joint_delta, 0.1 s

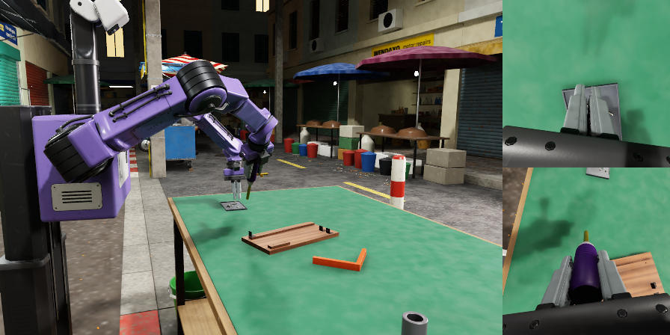R joints 121 10 58 82 -11 -48 118, 520 125 1000, 0 64 -77, 91 31 26, 32. L joints 125 32 -14 71 18 -59 55, 531 519 826, 5 -12 -99, -96 25 -8, 7. Torso joints 696. Base. Camera 269 -1093 1203, 20 97 -15, 98 -20 0

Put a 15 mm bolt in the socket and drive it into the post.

R500501501502500502499490 L402514532363460451395501
